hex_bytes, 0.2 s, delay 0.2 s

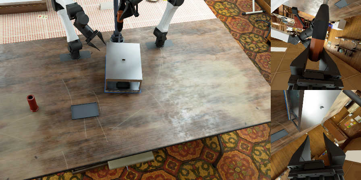R -94 1084 1176, 74 56 -38, 67 -50 55, 45. L -4 943 1272, -76 34 -55, 58 0 -81, 34. Camera 2071, 7 78 63, 100 -9 0

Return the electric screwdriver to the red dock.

7C58867CE78770E68158B800800800800800800B2A
